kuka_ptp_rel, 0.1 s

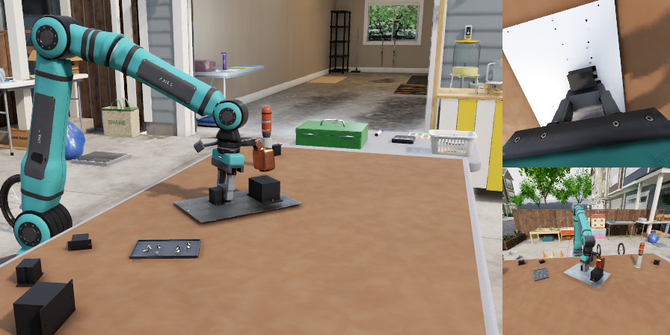R joints -2 7 110 -4 68 -41, 669 3 31, -8 -7 -99, -70 71 0, 41. Camera 1116 -1372 475, -25 94 -25, 97 26 0

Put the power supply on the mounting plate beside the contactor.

PTP_REL {A1 0.01, A2 0.09, A3 -0.01, A4 0.00, A5 -0.08, A6 -0.01}
GRIP(31.2)
